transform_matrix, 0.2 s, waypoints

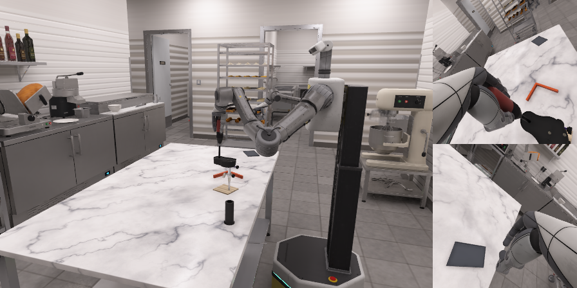R 486 -540 1028, 0 0 -100, 100 6 0, 3, tips 17 37 122, 18 65 124, 7 47 79, -11 44 72. L 573 252 1096, 2 -2 -100, -50 87 -3, 29, tips 15 -29 134, 24 -73 135, 7 -75 135, -11 -68 131. Base. Camera 136 1793 1424, 28 -93 -24, -96 -29 0
right matrix: -0.061 0.998 0.002 0.486 0.998 0.061 -0.005 -0.540 -0.005 0.001 -1.000 1.028; gripper: 0.003; thumb: 0.017 0.037 0.122; index: 0.018 0.065 0.124; middle: 0.007 0.047 0.079; ring: -0.011 0.044 0.072
left matrix: -0.866 -0.501 0.018 0.573 -0.501 0.865 -0.020 0.252 -0.006 -0.027 -1.000 1.096; gripper: 0.029; thumb: 0.015 -0.029 0.134; index: 0.024 -0.073 0.135; middle: 0.007 -0.075 0.135; ring: -0.011 -0.068 0.131
base: 0.000 0.000 0.000

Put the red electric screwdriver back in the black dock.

right matrix: -0.061 0.998 0.002 0.486 0.998 0.061 -0.005 -0.540 -0.005 0.002 -1.000 1.029; index: 0.018 0.065 0.123; ring: -0.011 0.044 0.071
left matrix: -0.866 -0.500 0.020 0.574 -0.501 0.865 -0.019 0.252 -0.008 -0.027 -1.000 1.105; gripper: 0.014; thumb: 0.013 -0.072 0.115; index: 0.022 -0.046 0.125; middle: 0.006 -0.058 0.129
